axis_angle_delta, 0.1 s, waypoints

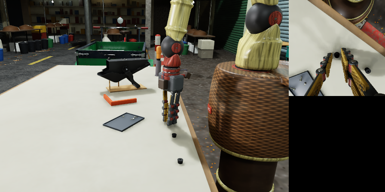R 386 110 26, 0 0 -100, -61 80 0, 25. Base. Camera 461 969 400, 2 -95 -31, -100 -3 1

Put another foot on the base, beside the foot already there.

position: 0.0 0.0 -0.3; rotation: 0.65 0.75 0.12 0.2; gripper: 2.6
base: 0.0 0.0 0.0
